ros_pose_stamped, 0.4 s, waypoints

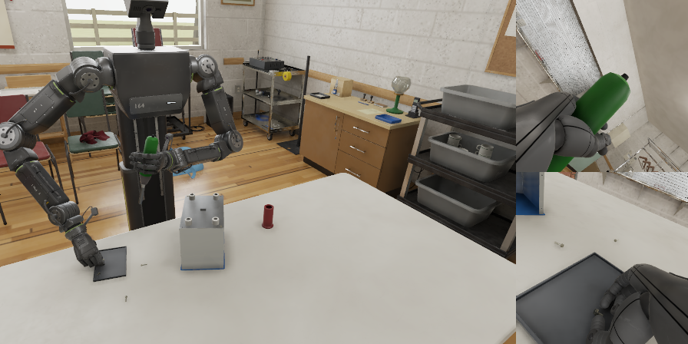R 346 -293 1, 0 36 -93, 100 0 0, 4, tips 14 27 91, 15 52 92, 5 36 62, -8 34 55, -18 33 50. L 399 -163 386, -1 -94 35, -99 -4 -15, 0, tips 14 -45 102, 17 -65 105, 4 -38 104, -10 -50 102, -23 -50 91. Base. Camera 1340 -369 791, -74 51 -44, 54 84 5
right_pose: {position: {x: 0.3457, y: -0.2926, z: 0.0009}, orientation: {x: -0.695, y: -0.696, z: -0.130, w: 0.127}}
right_gripper: {position: 0.0040}
right_thumb: {thumb_x: 0.0144, thumb_y: 0.0275, thumb_z: 0.0906}
right_index: {index_x: 0.0148, index_y: 0.0518, index_z: 0.0919}
right_middle: {middle_x: 0.0053, middle_y: 0.0363, middle_z: 0.0624}
right_ring: {ring_x: -0.0081, ring_y: 0.0338, ring_z: 0.0554}
right_little: {little_x: -0.0178, little_y: 0.0332, little_z: 0.0499}
left_pose: {position: {x: 0.3986, y: -0.1632, z: 0.3860}, orientation: {x: 0.367, y: -0.437, z: 0.621, w: 0.537}}
left_gripper: {position: 0.0000}
left_thumb: {thumb_x: 0.0136, thumb_y: -0.0449, thumb_z: 0.1019}
left_index: {index_x: 0.0172, index_y: -0.0648, index_z: 0.1048}
left_middle: {middle_x: 0.0037, middle_y: -0.0383, middle_z: 0.1043}
left_ring: {ring_x: -0.0103, ring_y: -0.0497, ring_z: 0.1024}
left_little: {little_x: -0.0234, little_y: -0.0504, little_z: 0.0910}
base: {forward: 0.0000, left: 0.0000, turn_left: 0.000}

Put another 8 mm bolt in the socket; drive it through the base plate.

right_pose: {position: {x: 0.3445, y: -0.2930, z: -0.0025}, orientation: {x: -0.695, y: -0.695, z: -0.130, w: 0.128}}
right_gripper: {position: 0.0000}
right_thumb: {thumb_x: 0.0147, thumb_y: 0.0323, thumb_z: 0.0883}
right_index: {index_x: 0.0159, index_y: 0.0456, index_z: 0.0897}
right_middle: {middle_x: 0.0053, middle_y: 0.0363, middle_z: 0.0594}
right_ring: {ring_x: -0.0081, ring_y: 0.0338, ring_z: 0.0524}
right_little: {little_x: -0.0178, little_y: 0.0332, little_z: 0.0479}
left_pose: {position: {x: 0.3987, y: -0.1639, z: 0.3863}, orientation: {x: 0.369, y: -0.439, z: 0.620, w: 0.536}}
left_thumb: {thumb_x: 0.0127, thumb_y: -0.0707, thumb_z: 0.0870}
left_index: {index_x: 0.0174, index_y: -0.0573, index_z: 0.1046}
left_middle: {middle_x: 0.0047, middle_y: -0.0258, middle_z: 0.0976}
left_ring: {ring_x: -0.0103, ring_y: -0.0496, ring_z: 0.1024}
left_little: {little_x: -0.0227, little_y: -0.0494, little_z: 0.0909}
base: {forward: 0.0000, left: -0.0001, turn_left: 0.000}
